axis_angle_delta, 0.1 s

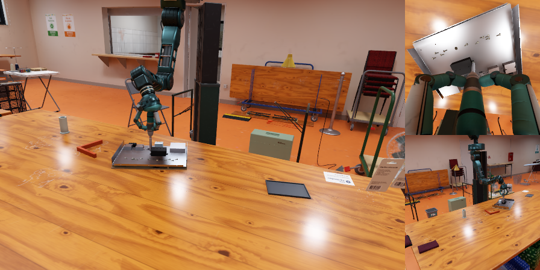R 208 407 131, -1 0 -100, 54 -84 -1, 24, tips 0 -21 136, 19 11 136, -16 9 136. Base. Camera 200 1485 494, -19 -92 -34, -98 19 5

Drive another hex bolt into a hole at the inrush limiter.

position: -1.1 1.0 1.8; rotation: 0.46 0.87 0.18 0.2; gripper: 0.9; thumb: 0.0 1.2 -0.8; index: -2.2 -0.6 -1.5; middle: 2.1 -1.2 -1.9
base: 0.0 0.0 0.0
